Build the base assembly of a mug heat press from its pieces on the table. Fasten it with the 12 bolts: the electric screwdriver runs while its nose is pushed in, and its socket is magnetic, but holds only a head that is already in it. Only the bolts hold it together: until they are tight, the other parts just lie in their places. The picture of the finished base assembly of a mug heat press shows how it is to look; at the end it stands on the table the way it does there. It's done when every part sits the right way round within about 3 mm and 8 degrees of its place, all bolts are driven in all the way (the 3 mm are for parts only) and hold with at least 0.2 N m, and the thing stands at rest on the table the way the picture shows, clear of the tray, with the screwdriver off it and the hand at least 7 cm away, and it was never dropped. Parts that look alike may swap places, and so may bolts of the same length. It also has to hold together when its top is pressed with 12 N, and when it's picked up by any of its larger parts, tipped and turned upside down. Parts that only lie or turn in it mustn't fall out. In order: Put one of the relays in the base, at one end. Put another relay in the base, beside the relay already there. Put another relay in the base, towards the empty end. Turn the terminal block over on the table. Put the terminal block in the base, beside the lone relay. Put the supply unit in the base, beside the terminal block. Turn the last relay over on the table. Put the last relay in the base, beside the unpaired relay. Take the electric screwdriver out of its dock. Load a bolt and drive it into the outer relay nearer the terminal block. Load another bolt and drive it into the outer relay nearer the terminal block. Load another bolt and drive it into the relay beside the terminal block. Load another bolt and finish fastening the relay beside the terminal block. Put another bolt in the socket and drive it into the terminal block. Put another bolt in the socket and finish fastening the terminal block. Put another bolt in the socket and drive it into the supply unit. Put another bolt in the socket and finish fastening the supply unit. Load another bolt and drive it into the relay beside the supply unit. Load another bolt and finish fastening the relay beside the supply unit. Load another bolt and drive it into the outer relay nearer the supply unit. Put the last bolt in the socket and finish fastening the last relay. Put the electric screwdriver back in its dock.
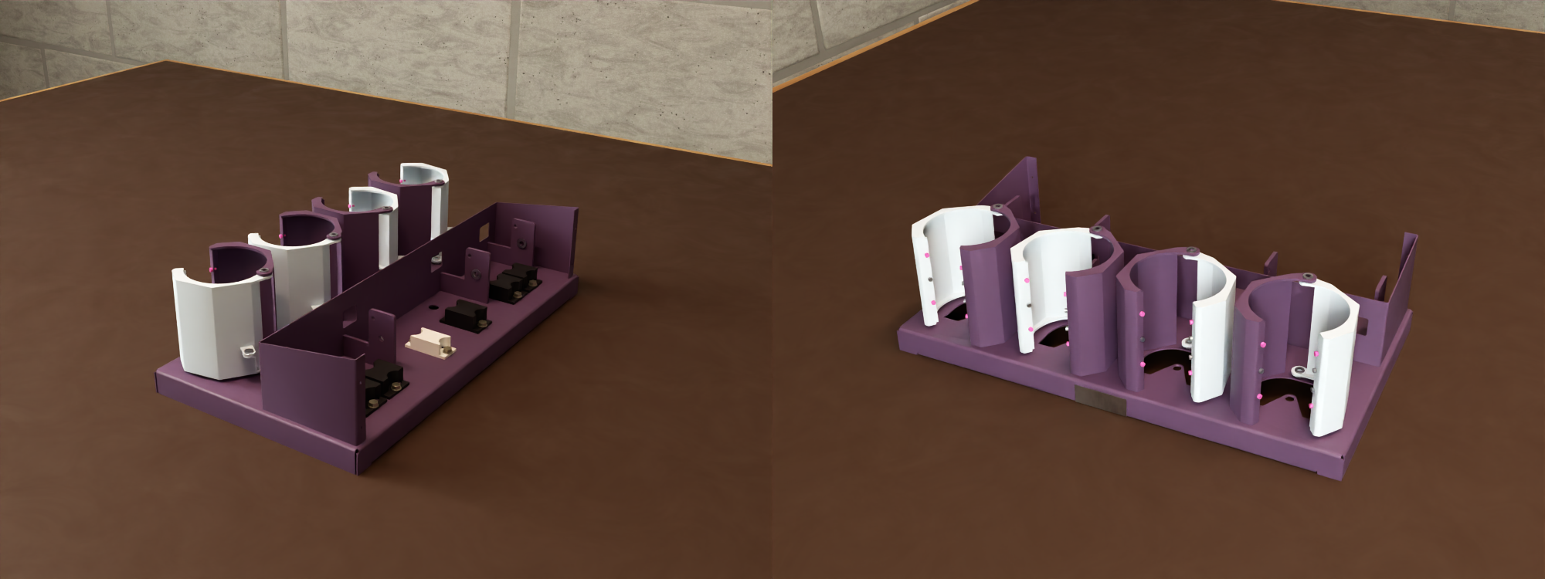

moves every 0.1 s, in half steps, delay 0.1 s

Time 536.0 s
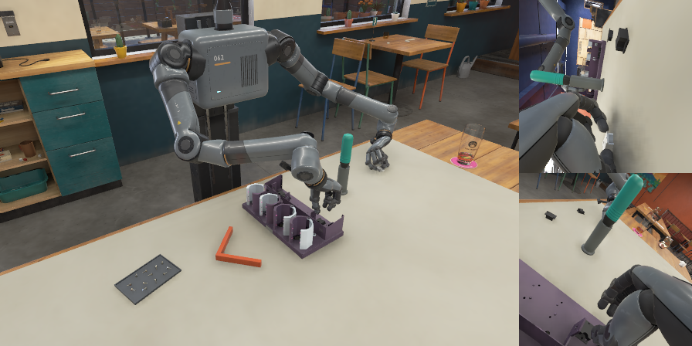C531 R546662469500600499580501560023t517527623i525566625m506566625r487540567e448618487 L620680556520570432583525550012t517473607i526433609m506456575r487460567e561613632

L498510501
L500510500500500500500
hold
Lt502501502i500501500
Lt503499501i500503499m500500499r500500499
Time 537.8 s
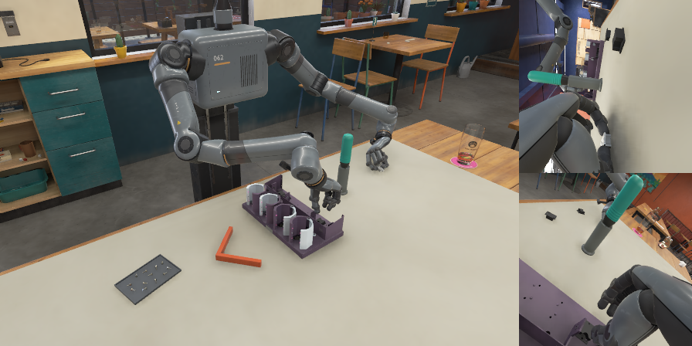C531 R546662469500600499580501560023t517527623i525566625m506566625r487540567e448618487 L620680556520570432583524550003t516468607i525441607m506456564r487459557e561614631

Lt502496499r500498499
hold
hold
hold
Li500503500
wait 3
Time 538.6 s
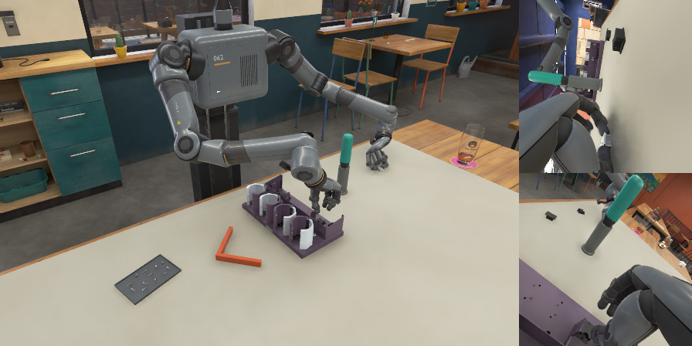C531 R546662469500600499580501560023t517527623i525566625m506566625r487540567e448618487 L620680556520570432583525550003t516468607i525441608m506455563r486457556e561614631

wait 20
L499506498
hold
L499504498
L499502498
hold
L499500498
L499496498t502495499
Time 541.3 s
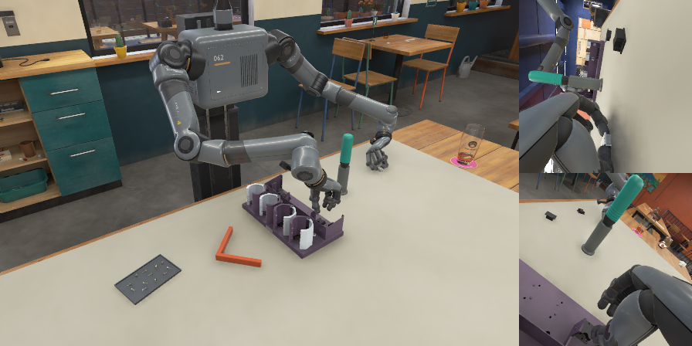C531 R546662469500600499580501560023t517527623i525566625m506566625r487540567e448618487 L620680556520570432583525550003t516468607i525441608m506455563r486457556e561614632

L499490498500498500500i500503499
L500484500i500504498
L499480498504494501500
L498478494508488504500
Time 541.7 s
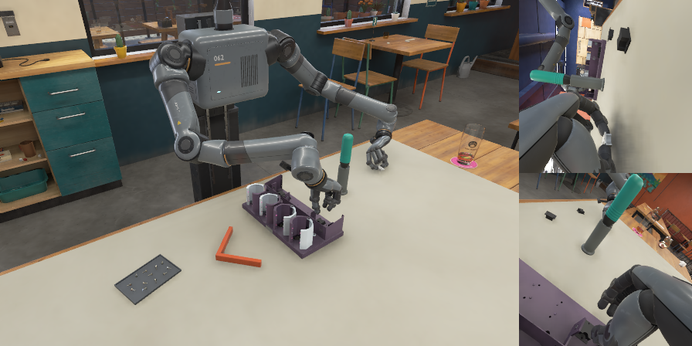C531 R546662469500600500580501560023t517527623i525566625m506566625r487540567e447618487 L620679556521570432583525550003t517467607i525441609m506455563r486457556e560613633

L495480491511484507500
L495482487515478507500
L494484483518472509500e496472531
L493486479519470512500
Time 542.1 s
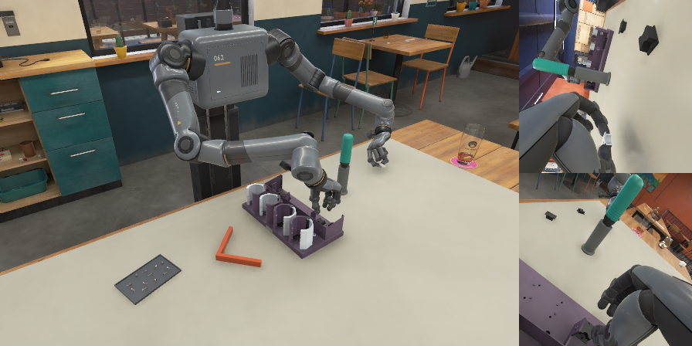C531 R546662469500600500580501560023t517527623i525566625m506566625r487540567e448618487 L620674554525577441575523562003t517467607i525441609m506455563r486457556e558610638

L492488477520468514500t500496499
L491492475520466514500
L493492473519464517500
L493492473518462521500
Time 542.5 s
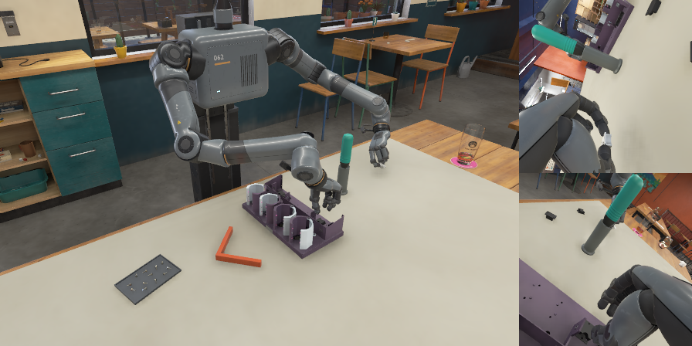C531 R546662469500600500580501560023t517527623i525566625m506566625r487540567e448617487 L618672550529587460555519581003t516467607i525441609m506455563r486457556e560603643

L494492470519460525500
L493492468518456528500
L494494466517452530500
L494496464514450533500
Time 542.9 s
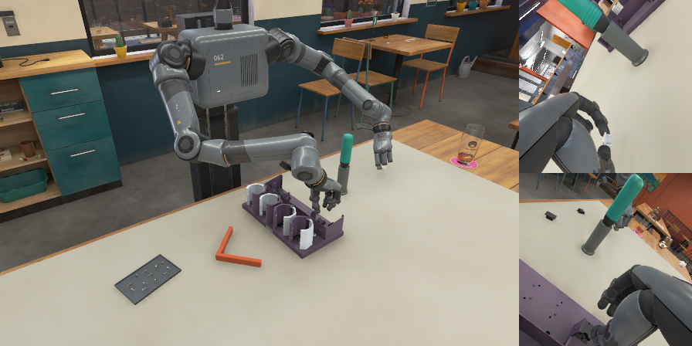C531 R546662469500600499580501560023t517527623i525566625m506566625r487540567e448617487 L617671544521596482525513596003t516467607i525441609m506455563r486457556e567594642

L494496464511450537500
L494498466509448537500
L495498468505448539500
L495500468501448538500
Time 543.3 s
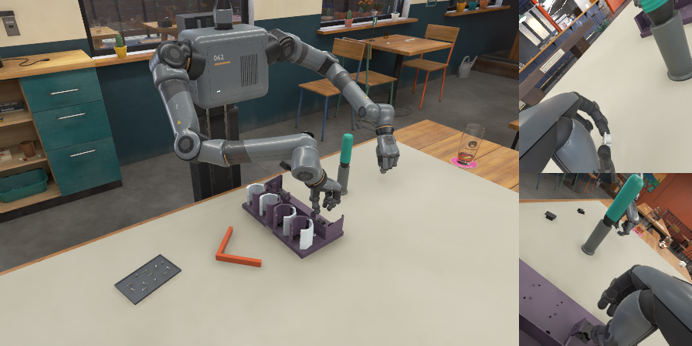C531 R546662469500600499580501560023t517527623i525566625m506566625r487540567e448617487 L615671537499600495485505599003t516467607i525441609m506455563r486457556e571595636

L494502470497448539500
L494504470492450539500
L494504470489450536500
L493506473487450534500
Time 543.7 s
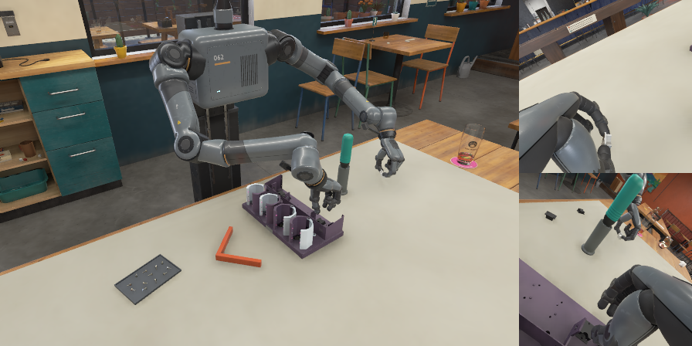C531 R546662469500600499580501560023t517527623i525566625m506566625r487540567e447617487 L613671530473595487449497586003t516467607i525441609m506455563r486457556e570603632

L491508474482448534500
L491512475480448533500
L492516477478452529500
L493520481478458522500
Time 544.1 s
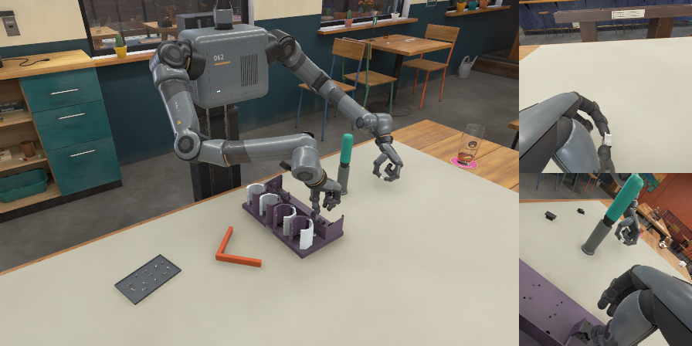C531 R546662469500600499580501560023t517527623i525566625m506566625r487540567e448617487 L610672523459583463422489561003t516467607i525441609m506455563r486457556e562613630

L494522487483466517500
L495520493487478511500
L497520497491488505500
L500516500496494501500
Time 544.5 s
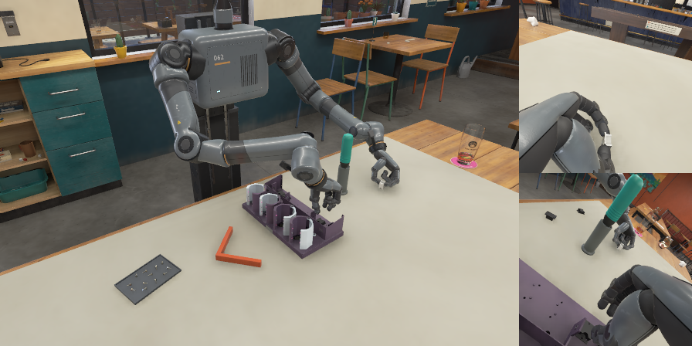C531 R546662469500600500580501560023t517527623i525566625m506566625r487540567e448617487 L609676519460571442411484542003t516467607i525441609m506455563r486457556e553622628

L503510503
L505506507503500497500
L505504507505500496500
L505504507507500495500
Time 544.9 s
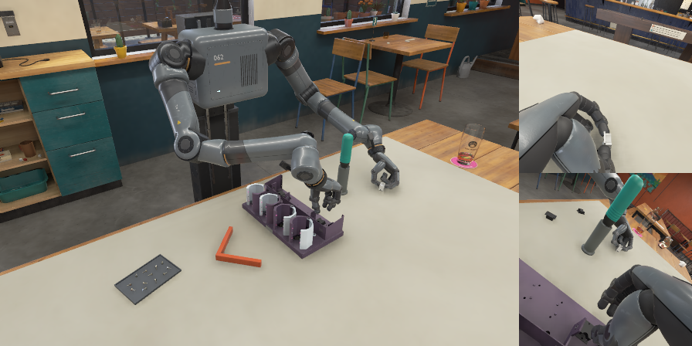C531 R546662469500600499580501560023t517527623i525566625m506566625r487540567e448617487 L610678520462570440410485540003t516467607i525441608m506455563r486457556e551623628

L505504507509500495500
L505504507510500492500
L504504505511500490500
L502504506511500490500
